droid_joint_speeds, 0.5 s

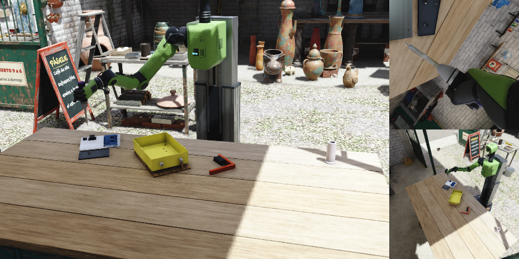R joints 16 37 97 -44 -60, 630 -479 1029, 52 -85 -13, 82 53 -22, 0, tips 37 65 103, 20 35 72, 5 34 71, -9 30 67. Torso joints 717. Base. Camera 2064 975 1590, -82 -43 -37, -45 89 -3

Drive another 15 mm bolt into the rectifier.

[-0.06, 0.03, -0.36, 0.42, 0.02, 1.00, -0.001, -0.001, -0.002, -0.001, -0.002, -0.002, 0.000, 0.000, 0.000, 0.000, 0.000, 0.000, 0.000, 0.000, 0.000, 0.000]
